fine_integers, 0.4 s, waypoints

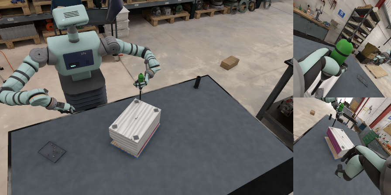R 470 -150 297, -19 8 -98, 36 93 1, 4, tips 15 27 91, 15 51 92, 6 36 62. L 404 280 322, -8 -97 -23, -100 7 6, 0, tips 12 -35 102, 17 -40 104, 4 -38 102. Base. Camera 1314 -112 1151, -64 34 -69, 42 90 5
46968,-15048,29664,-5381,-28915,-651,431,1486,2700,9063,1488,5148,9175,571,3634,6193,40391,27953,32242,13451,-13708,9958,0,1244,-3520,10240,1748,-3977,10352,389,-3769,10162,0,0,0

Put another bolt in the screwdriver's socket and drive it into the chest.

46952,-15119,29709,-5380,-28913,-677,438,1497,2768,8998,1483,5111,9129,570,3662,6159,40282,27839,32244,13464,-13706,9942,0,1874,-5264,9469,1543,-1914,9053,401,-3614,10067,-26,-47,0
